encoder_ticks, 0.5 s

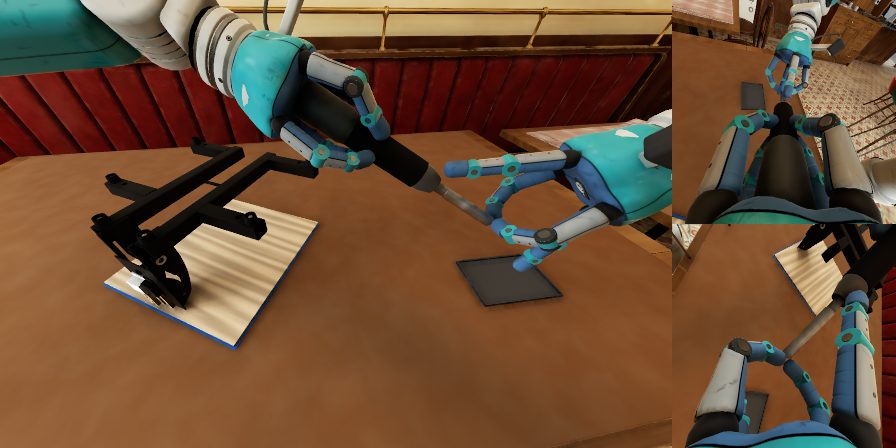R joints 51 61 -68 117 -86 41 -126, 373 -110 958, 0 70 -71, 100 0 0, 3, tips 0 -7 111, 82 0 119, 0 9 111, -83 0 119. L joints 47 51 -56 117 -78 37 -65, 374 31 1037, -2 -90 -44, -43 -39 81, 22, tips 0 17 122, 17 0 123, 0 -18 122, -18 0 123. Torso joints 522. Base. Head 12 42. Camera 158 17 1123, 73 16 -67, 21 -98 0
2634,2738,1279,3383,1074,2518,613,3,0,-7,111,82,0,119,0,9,111,-83,0,119,2586,2634,1407,3381,1159,2468,1312,22,0,17,122,17,0,123,0,-18,122,-18,0,123,522,0,0,2048,2185,2526

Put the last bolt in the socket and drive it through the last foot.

2635,2736,1279,3384,1073,2517,616,18,0,-17,112,93,0,111,0,14,111,-94,0,111,2587,2632,1406,3380,1157,2466,1313,7,1,-9,105,-25,-7,86,3,21,89,22,-7,90,522,0,0,2048,2187,2525
